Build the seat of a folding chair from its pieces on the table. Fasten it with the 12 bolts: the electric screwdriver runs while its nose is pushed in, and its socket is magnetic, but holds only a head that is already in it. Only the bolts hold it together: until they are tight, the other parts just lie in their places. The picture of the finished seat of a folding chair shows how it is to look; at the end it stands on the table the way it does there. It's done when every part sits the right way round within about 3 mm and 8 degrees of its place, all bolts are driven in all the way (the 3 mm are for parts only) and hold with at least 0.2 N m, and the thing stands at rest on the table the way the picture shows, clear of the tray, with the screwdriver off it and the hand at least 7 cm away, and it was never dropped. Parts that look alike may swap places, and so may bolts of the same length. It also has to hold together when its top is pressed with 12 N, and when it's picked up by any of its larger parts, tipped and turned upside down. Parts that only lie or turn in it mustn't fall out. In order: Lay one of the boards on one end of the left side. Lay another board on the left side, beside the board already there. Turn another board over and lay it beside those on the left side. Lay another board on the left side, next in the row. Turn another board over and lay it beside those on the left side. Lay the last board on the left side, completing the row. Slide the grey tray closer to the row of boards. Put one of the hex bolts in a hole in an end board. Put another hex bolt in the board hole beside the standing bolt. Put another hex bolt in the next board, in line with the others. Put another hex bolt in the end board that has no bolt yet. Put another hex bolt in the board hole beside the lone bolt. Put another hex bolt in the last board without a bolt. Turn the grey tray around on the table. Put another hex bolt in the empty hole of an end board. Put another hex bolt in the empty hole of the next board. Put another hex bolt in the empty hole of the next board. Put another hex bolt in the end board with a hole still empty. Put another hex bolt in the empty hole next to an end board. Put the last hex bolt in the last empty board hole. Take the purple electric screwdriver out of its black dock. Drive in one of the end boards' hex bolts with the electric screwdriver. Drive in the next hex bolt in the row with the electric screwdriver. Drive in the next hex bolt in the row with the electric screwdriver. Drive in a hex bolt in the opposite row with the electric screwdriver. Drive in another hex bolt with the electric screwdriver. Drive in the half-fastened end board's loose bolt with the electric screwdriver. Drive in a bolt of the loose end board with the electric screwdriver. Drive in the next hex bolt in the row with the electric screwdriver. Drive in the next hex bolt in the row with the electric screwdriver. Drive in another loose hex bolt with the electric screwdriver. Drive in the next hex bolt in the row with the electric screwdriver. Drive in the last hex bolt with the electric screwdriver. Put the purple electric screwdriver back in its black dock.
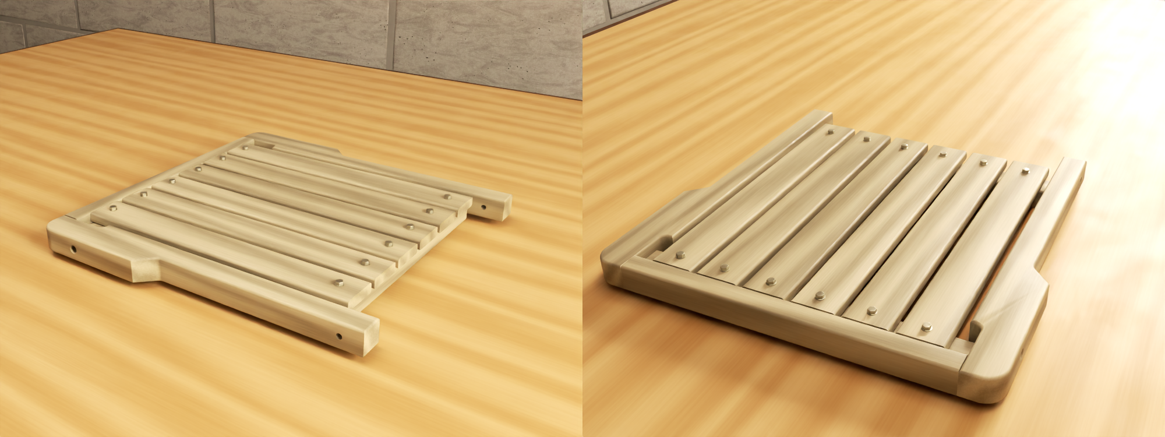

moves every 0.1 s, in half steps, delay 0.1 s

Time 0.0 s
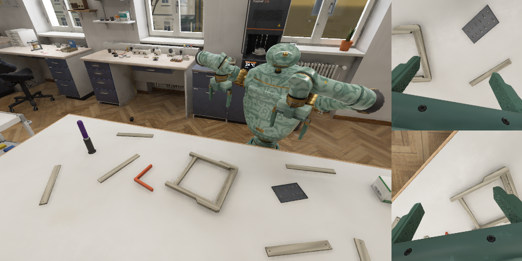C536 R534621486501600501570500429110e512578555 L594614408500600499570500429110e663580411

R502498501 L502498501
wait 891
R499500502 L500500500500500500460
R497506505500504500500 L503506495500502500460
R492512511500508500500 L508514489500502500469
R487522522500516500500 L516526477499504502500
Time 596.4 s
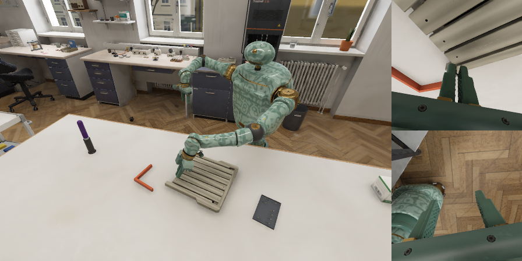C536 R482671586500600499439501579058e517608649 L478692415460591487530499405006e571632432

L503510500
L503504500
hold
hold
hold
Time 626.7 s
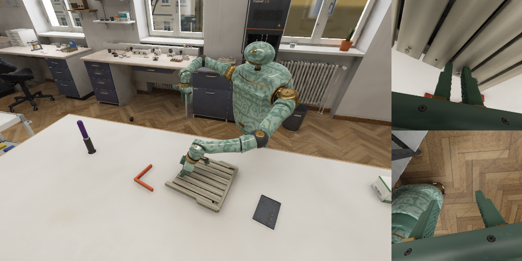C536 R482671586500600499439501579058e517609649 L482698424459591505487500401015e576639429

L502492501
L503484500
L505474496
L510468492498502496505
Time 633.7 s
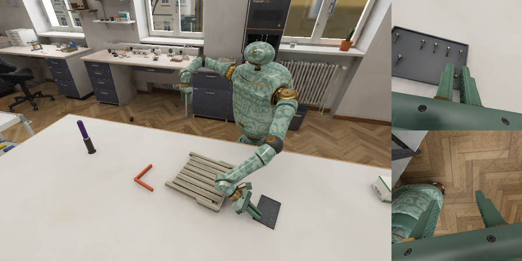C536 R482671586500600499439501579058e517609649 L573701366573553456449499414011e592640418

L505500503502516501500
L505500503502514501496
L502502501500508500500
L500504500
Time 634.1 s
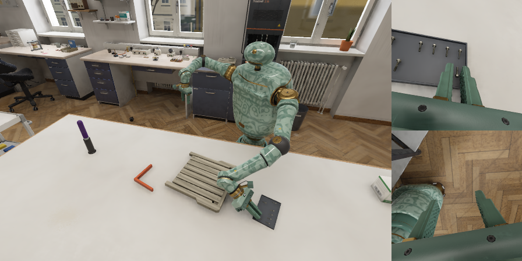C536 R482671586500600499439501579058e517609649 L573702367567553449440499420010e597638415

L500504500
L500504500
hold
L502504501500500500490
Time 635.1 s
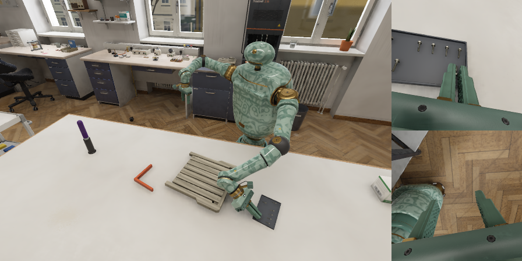C536 R482671586500600499439501579058e517609649 L573702366568553449440499420006e597639415

L498478503502500501500e505480493
L492470511502500504500
L478468521508500510500
L460472533513500516500
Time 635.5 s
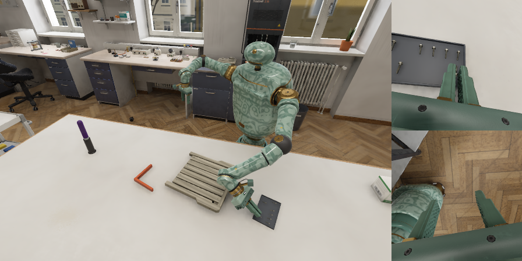C536 R482671586500600499439501579058e517609649 L572698368566555449439499420006e598634413

L441476542517498521500
L429480550521498526500
L416488558526500533500
L408494565526500535500
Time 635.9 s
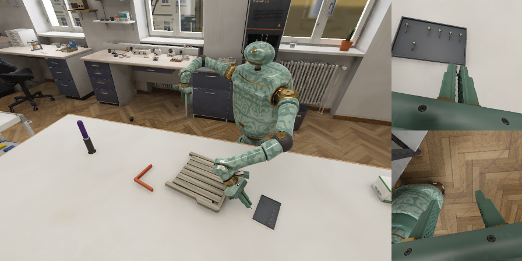C536 R482671586500600499439501579058e517609649 L558693377555572458440499420006e595630414

L409496568526500535500
L409494571528500537500
L408492570528500537500
L405490570528500537500
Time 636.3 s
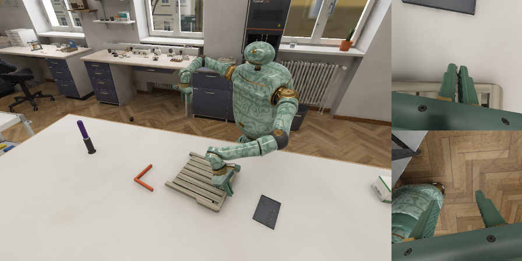C536 R482671586500600499439501579058e517609649 L538692392533591475440500420006e590629416

L406490569528500537500
L409488568527500538500
L410486566525500537500
L409484568526500535500
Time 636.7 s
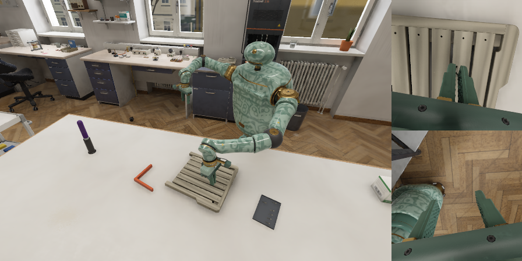C536 R482671586500600499439501579058e517609649 L518689407507600494440500420006e585630419

L408484570528500537500
L409486571527500538500
L417492567525500534500e481512521
L427498559521500529500
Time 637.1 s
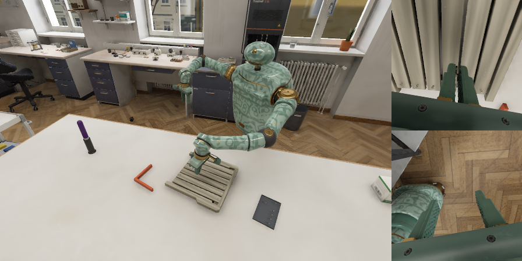C536 R482671586500600499439501579058e518608649 L499686422482597514440500420006e580633424

L442508545516500523500
L458522532510500517500
L476528517505498511500
L492530509502500504500
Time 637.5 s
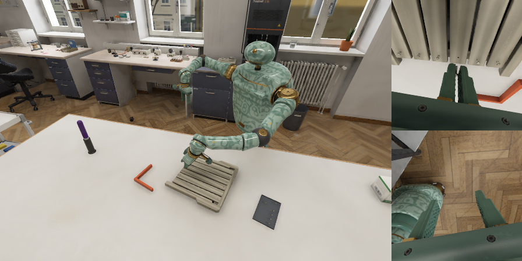C536 R482671586500600499439501579058e517608649 L487689431468592525440500420006e577637428

L499522502502500501500
L500514500
hold
L502502501
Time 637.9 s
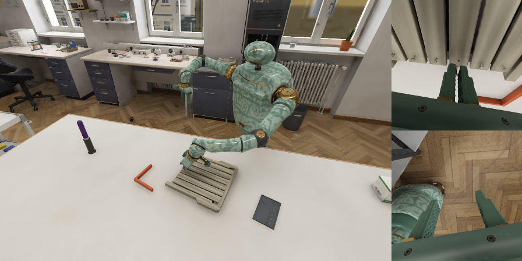C536 R482671586500600499439501579058e518608649 L487693431467591525440500420006e576638429

hold
hold
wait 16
L501502498
L501504496
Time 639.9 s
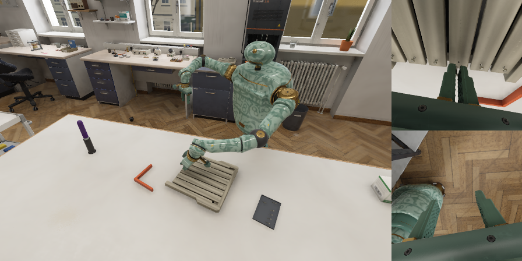C536 R482671586500600499439501579058e518608649 L487693431467591525440500420006e576639429

L500506497
L500506500
L502508501
L502508501
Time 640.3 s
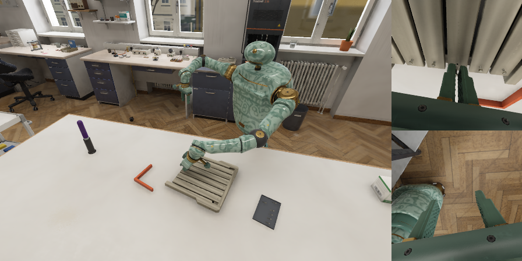C536 R482671586500600499439501579058e518608649 L487695431467591525440500420006e576639430

L500508500
L500508500
hold
hold
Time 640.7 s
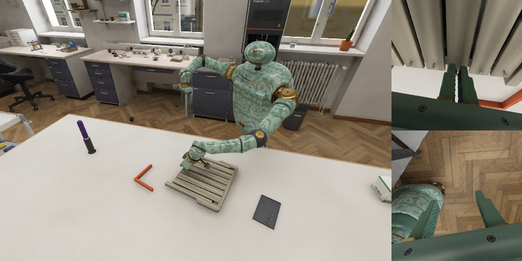C536 R482671586500600499439501579058e517608649 L487696431467591525440500420006e576640430

hold
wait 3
L502510501
hold
L500508500
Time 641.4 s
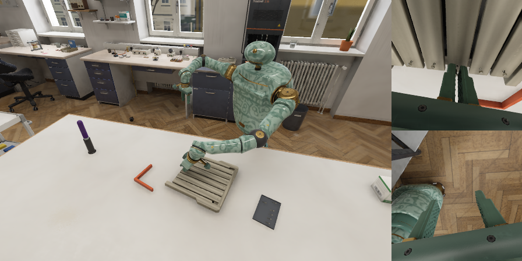C536 R482671586500600499439501579058e517608649 L487696431466591525440500420006e576640430

L502508501
L502506501
hold
L503506500
